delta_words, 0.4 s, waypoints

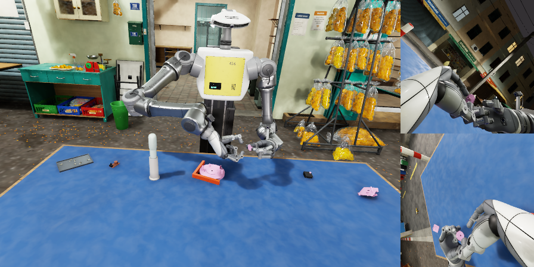R 195 427 786, 96 9 28, 8 83 -55, 15, tips 16 29 122, 18 73 124, 7 47 80, -11 43 71. L 228 435 791, -94 -6 -34, -34 22 91, 7, tips 17 -34 122, 18 -67 124, 7 -48 69, -11 -46 62. Base. Camera 628, 2 43 90, 100 -5 0

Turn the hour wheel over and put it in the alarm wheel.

R right 17 down 5 away 2 tipaway 2 ccw 1 tipright 5 close 1t500500500i500500500m500500500r500500500 L near 1 close 7t501495498i501505498m500500500r500500500 B500500500
